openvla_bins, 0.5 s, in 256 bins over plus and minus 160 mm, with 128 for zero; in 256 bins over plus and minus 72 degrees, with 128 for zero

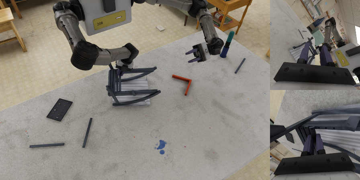R -90 -109 1295, -37 61 70, 93 20 32, 11. L 294 -175 1114, -87 39 -30, -36 -92 -14, 34. Base. Camera 1064, -2 -64 -77

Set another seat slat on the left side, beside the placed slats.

128 129 129 128 128 128 72 128 128 128 128 128 128 93 128 128 128
